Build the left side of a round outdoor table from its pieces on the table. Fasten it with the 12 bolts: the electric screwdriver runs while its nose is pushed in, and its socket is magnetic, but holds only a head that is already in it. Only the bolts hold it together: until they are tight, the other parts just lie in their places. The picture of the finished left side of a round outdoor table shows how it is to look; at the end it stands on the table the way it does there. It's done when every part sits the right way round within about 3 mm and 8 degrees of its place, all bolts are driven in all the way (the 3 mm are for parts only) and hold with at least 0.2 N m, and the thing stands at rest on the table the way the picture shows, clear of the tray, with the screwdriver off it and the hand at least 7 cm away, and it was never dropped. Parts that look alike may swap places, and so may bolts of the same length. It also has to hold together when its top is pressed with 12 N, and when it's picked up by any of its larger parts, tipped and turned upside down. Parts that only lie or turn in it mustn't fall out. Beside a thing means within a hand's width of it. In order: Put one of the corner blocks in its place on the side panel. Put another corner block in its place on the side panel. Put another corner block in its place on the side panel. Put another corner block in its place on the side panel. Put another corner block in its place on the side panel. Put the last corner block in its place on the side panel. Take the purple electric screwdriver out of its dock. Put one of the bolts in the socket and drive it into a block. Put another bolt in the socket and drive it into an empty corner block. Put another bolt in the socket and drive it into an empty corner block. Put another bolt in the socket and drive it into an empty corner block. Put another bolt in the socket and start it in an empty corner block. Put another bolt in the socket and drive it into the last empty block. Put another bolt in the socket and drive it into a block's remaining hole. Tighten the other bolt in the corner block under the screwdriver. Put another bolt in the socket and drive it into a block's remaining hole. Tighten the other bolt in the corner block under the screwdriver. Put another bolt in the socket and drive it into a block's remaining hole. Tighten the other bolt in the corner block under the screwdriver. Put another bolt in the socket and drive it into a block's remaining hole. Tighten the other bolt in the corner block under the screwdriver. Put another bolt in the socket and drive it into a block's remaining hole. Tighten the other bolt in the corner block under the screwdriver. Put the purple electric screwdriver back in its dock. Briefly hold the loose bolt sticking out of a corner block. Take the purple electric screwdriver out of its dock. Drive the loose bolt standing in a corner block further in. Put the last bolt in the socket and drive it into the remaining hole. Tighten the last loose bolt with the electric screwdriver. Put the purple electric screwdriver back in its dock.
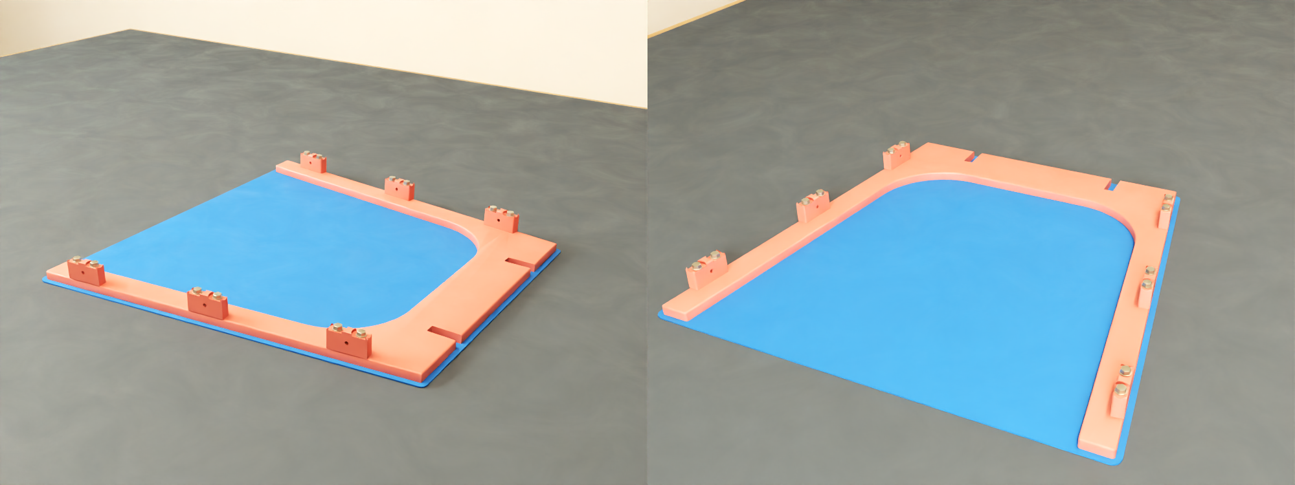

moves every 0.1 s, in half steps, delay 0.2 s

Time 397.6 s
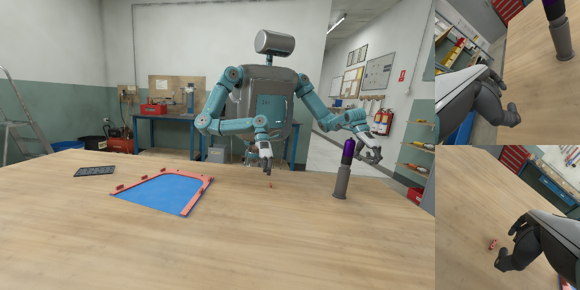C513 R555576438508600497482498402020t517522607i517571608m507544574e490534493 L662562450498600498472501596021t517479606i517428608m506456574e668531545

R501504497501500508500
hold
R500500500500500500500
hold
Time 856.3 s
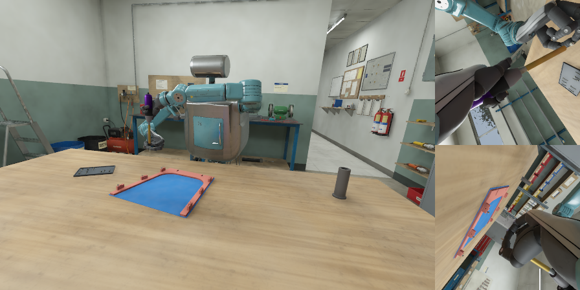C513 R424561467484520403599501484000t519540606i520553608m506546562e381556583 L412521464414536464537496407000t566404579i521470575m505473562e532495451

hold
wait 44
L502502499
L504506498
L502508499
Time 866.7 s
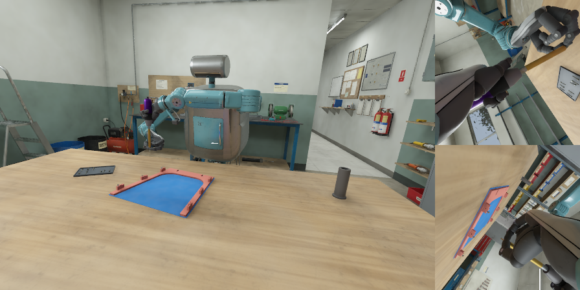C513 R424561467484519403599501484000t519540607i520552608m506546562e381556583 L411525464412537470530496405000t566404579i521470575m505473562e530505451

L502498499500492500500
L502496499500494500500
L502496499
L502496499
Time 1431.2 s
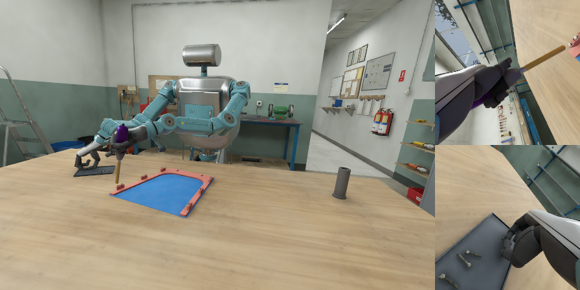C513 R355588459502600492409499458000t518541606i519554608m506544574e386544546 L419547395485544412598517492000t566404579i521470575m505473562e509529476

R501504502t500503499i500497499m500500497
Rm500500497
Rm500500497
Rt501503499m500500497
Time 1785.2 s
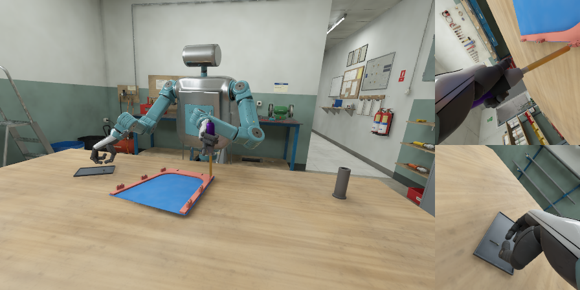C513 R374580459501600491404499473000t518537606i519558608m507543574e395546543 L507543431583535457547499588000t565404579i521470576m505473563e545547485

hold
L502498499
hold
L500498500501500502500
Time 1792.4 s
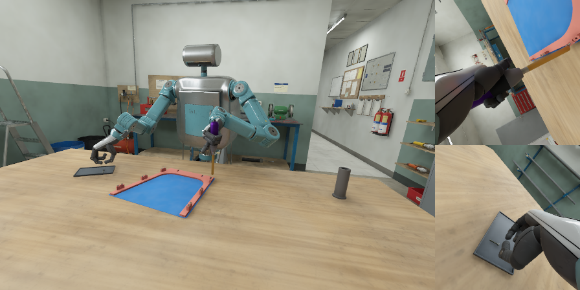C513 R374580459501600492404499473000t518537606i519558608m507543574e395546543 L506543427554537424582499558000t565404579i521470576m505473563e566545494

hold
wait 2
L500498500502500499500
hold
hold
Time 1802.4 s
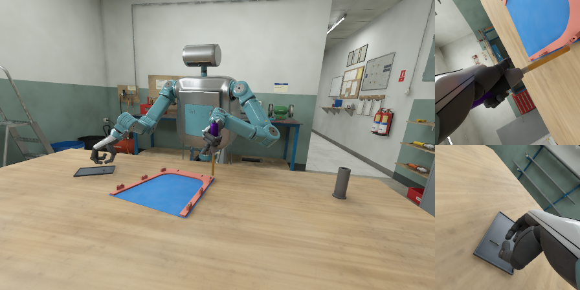C513 R374580459501600492404499473000t518537606i519558608m507543574e395546543 L505545428554537425582498558000t565404579i521470576m505473563e565546494

L498504501
L500504500
L500504500
L500502500
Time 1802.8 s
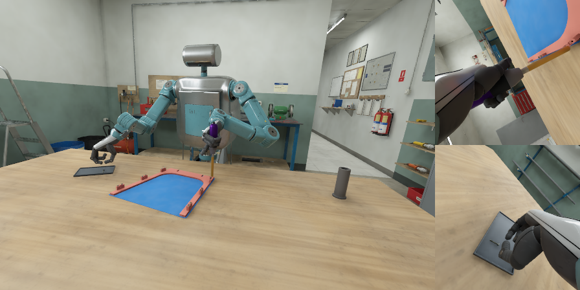C513 R374580459501600492404499473000t518537606i519558608m507543574e395546543 L505545428554537425582498558000t565404579i521470576m505473563e565546495

hold
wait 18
L499500498
L497500499
L497498499
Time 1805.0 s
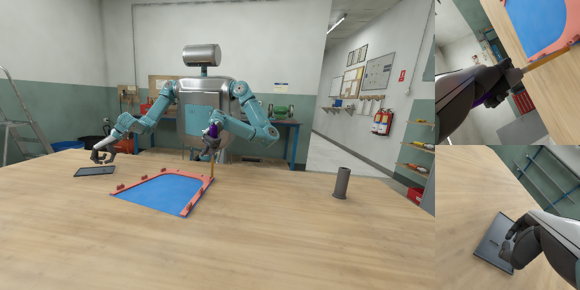C513 R374580459501600492404499473000t518537606i519558608m507543574e395546543 L505546428554537425582498558000t565404579i521470576m505473563e565546495

L499498498
L498498496
L498498496
L498498496501500502500
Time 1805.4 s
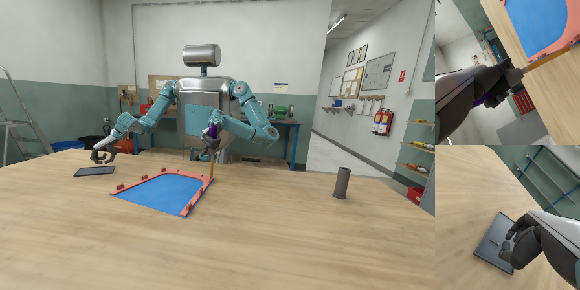C513 R374580459501600492404499473000t518537606i519558608m507543574e395546543 L505546427554537425582498558000t565404579i521470576m505473563e565546495

hold
L499498498
L498500496
hold
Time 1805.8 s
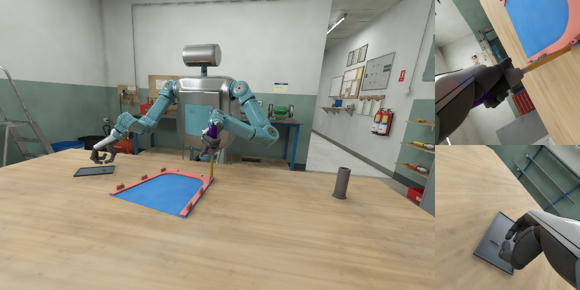C513 R374580459501600492404499473000t518537606i519558608m507543574e395546543 L504546427554538425582498558000t565404579i521470576m505473563e565546494

L498498496
hold
L500498496
L500498500500500500500
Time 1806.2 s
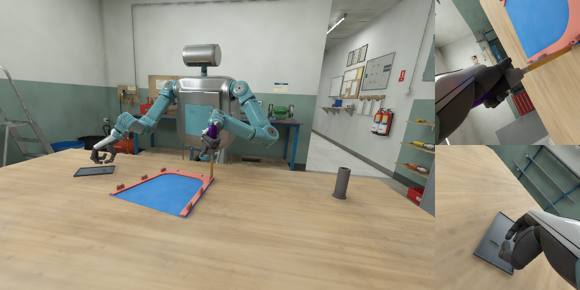C513 R374580459501600492404499473000t518537606i519558608m507543574e395546543 L504546426554538425582498557000t565404579i521470576m505473563e564546494

hold
hold
L500500500499498503500
hold
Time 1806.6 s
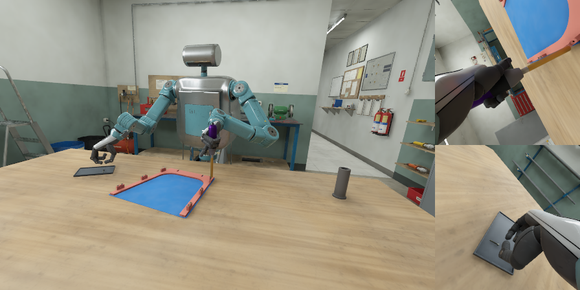C513 R374580459501600492404499473000t518537606i519558608m507543574e395546543 L504546426554538425582497557000t565404579i521470576m505473563e564546494

hold
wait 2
L500500500498500501500
hold
hold
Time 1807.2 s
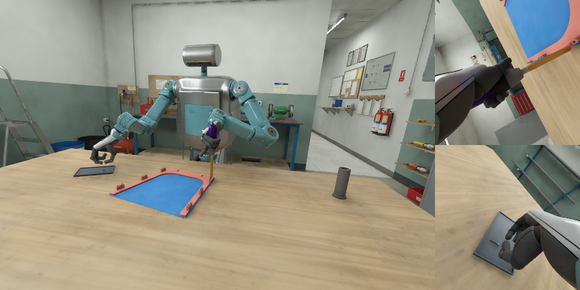C513 R374580459501600492404499473000t518537606i519558608m507543574e395546543 L504546426554538425582498557000t565404579i521470576m505473563e564546494

hold
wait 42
L501500497
L498500496
L498500495
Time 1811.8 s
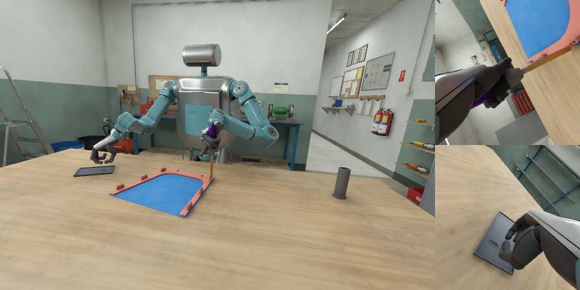C513 R374580459501600491404499473000t518537606i519558608m507543574e395546543 L504546426554538425582498557000t565404579i521470576m505473563e564546494

L498500495
L499500494
L499500494
L498500495
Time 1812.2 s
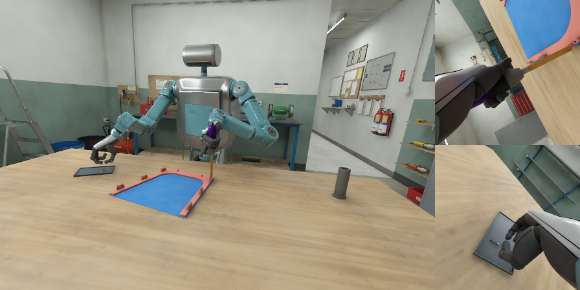C513 R374580459501600491404499473000t518537606i519558608m507543574e395546543 L504546426554539425582497557000t565404579i521470576m505473563e564546494

L500500500500500500500
L503500501498500501500
L502498499
L500498500496498502500
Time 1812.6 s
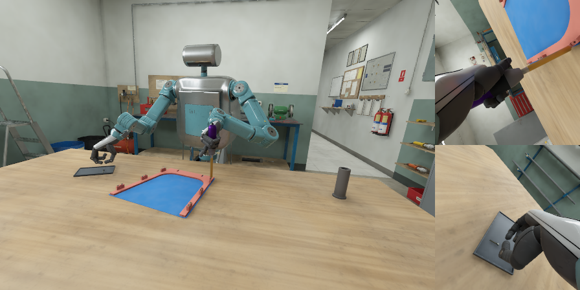C513 R374580459501600492404499473000t518537606i519558608m507543574e395546543 L504546425553539425582496557000t565404579i521470576m505473563e564546493

hold
L499500498
hold
hold
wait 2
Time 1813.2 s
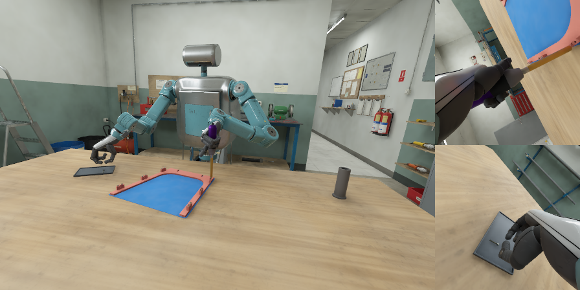C513 R374580459501600491404499473000t518537606i519558608m507543574e395546543 L504546426554539425582497557000t565404579i521470576m505473563e564546494

hold
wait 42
L503498501496498500500
L504498505
L506500508
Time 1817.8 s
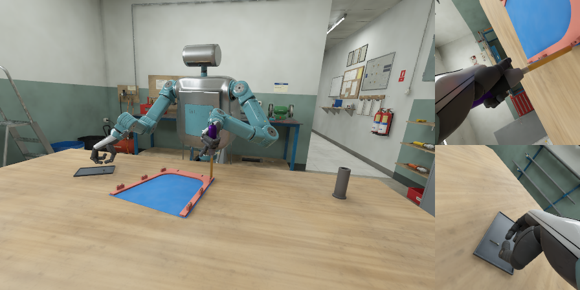C513 R374580459501600492404499473000t518537606i519558608m507543574e395546543 L504546426554539425582497558000t565404579i521470576m505473563e564546494

L504500509
L503496507
L502492504
L500490500
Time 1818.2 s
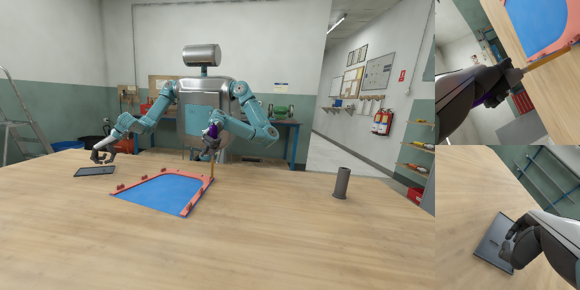C513 R374580459501600492404499473000t518537606i519558608m507543574e395546543 L505546427554538425581498558000t565404579i521470576m505473563e565546495

L500490500
L500492500
hold
hold
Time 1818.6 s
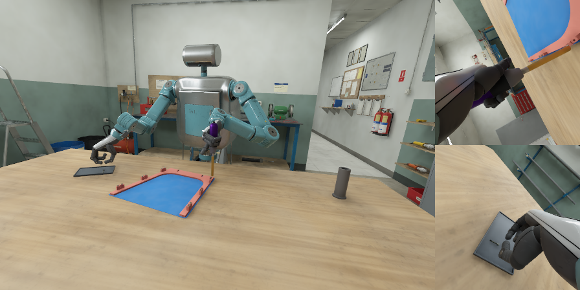C513 R374580459501600492404499473000t518537606i519558608m507543574e395546543 L505544427554537425581498558000t565404579i521470576m505473563e565546494

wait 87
L500496500
L503494501501498502500
L504492500503492503500
L505494498506486504500
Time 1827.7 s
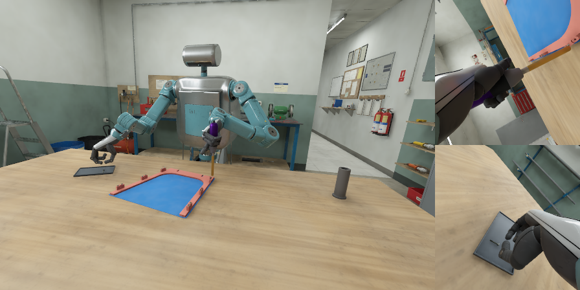C513 R374580459501600492404499473000t518537606i519558608m507543574e395546543 L505544427555537425581498559000t565404579i521470576m505473563e565546494

L510496493509480505500
L514498492510472507500
L516500493510468509500
L516502493511466510500
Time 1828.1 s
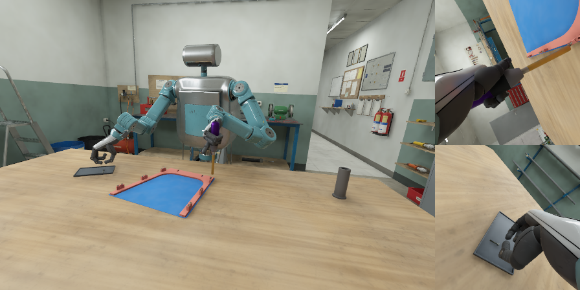C513 R374580459501600492404499473000t518537606i519558608m507543574e395546543 L508543426564543436572498570000t565404579i521470576m505473563e558548492

L516504493513468510500
L514504492510470509500
L512506492507478506500
L507506497506484504500
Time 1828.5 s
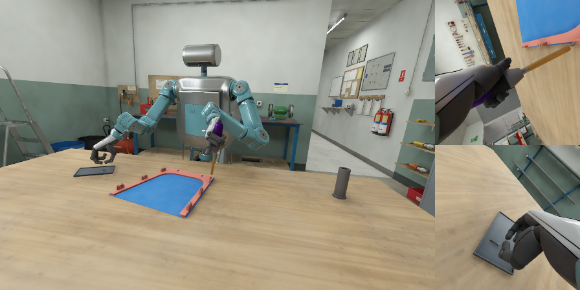C513 R374580459501600492404499473000t518537606i519558608m507543574e395546543 L512545425574552456553496584000t565404579i521470576m505473563e549549490

L504504500
L502502499
hold
hold
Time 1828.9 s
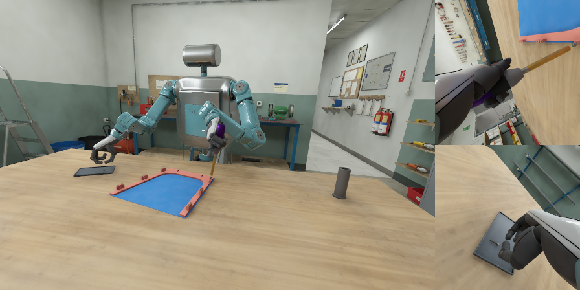C513 R374580459501600492404499473000t518537606i519558608m507543574e395546543 L514546425576554463547494588000t565404579i521470576m505473563e547549489

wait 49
L498502501
L496506502
L496506502
L498506501
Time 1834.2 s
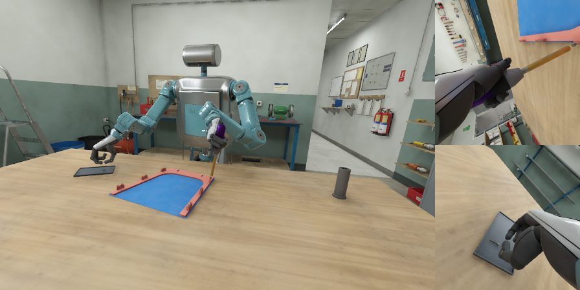C513 R374580459501600492404499473000t518537606i519558608m507543574e395546543 L513547425576554463547494588000t565404579i521470576m505473563e547549489

L498504501
L498504501
L498502501
L498502501
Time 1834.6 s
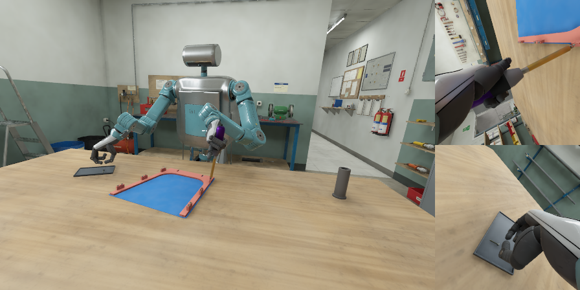C513 R374580459501600492404499473000t518537606i519558608m507543574e395546543 L513548425576554463547494588000t565404579i521470576m505473563e547550490

hold
L499500503
L499502503
hold
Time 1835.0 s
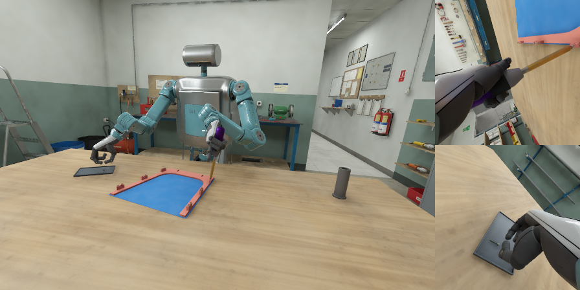C513 R374580459501600492404499473000t518537606i519558608m507543574e395546543 L513549425576554463547494588000t565404579i521470576m505473563e547550490

L500498500
hold
hold
L500498500
hold
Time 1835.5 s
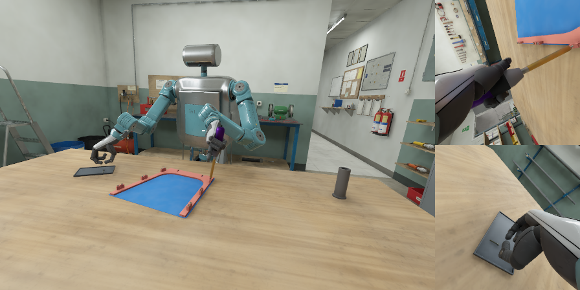C513 R374580459501600492404499473000t518537606i519558608m507543574e395546543 L513549425576554463547494588000t565404579i521470576m505473563e547550490

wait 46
L500496500
L502494499
L502492499
hold
L500498500
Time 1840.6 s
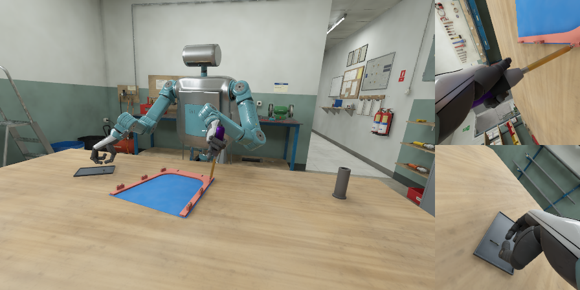C513 R374580459501600492404499473000t518537606i519558608m507543574e395546543 L513548425576554463547494588000t565404579i521470576m505473563e547550490

L500502500
hold
hold
hold
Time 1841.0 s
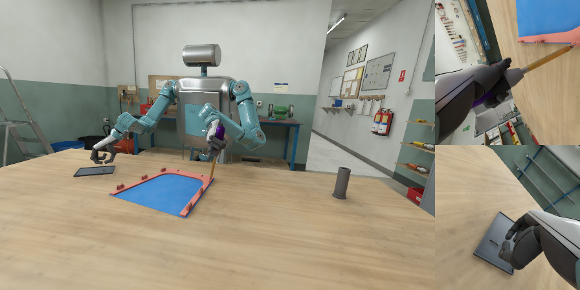C513 R374580459501600492404499473000t518537606i519558608m507543574e395546543 L513548425576554463547494588000t565404579i521470576m505473563e547550490

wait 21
L499498503
L498500505
hold
L499500503
hold
hold
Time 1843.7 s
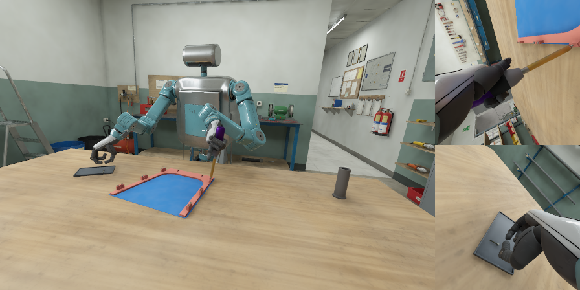C513 R374580459501600492404499473000t518537606i519558608m507543574e395546543 L513548426576554463547494588000t565404579i521470576m505473563e547550490

L498500501
hold
L500502500
hold
L500498500
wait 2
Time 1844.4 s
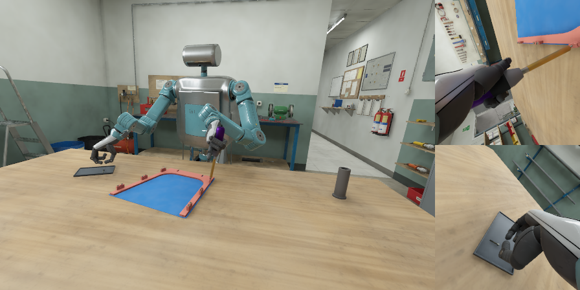C513 R374580459501600492404499473000t518537606i519558608m507543574e395546543 L513549426576554463547494588000t565404579i521470576m505473563e547550490

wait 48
L500500500499504503500
L497502499497510503500
L497502499497514503500
L497500499497514503500
